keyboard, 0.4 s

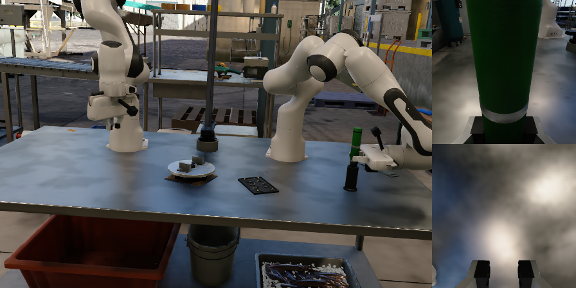R -344 350 1452, 0 100 0, -56 0 -83, 25. L 509 426 1443, -100 4 7, 7 0 100, 30. Camera 1309, 1 27 96, 100 -4 0

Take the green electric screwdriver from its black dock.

R> d59 r48 w6 e2 z7 L> a1 r40 x30
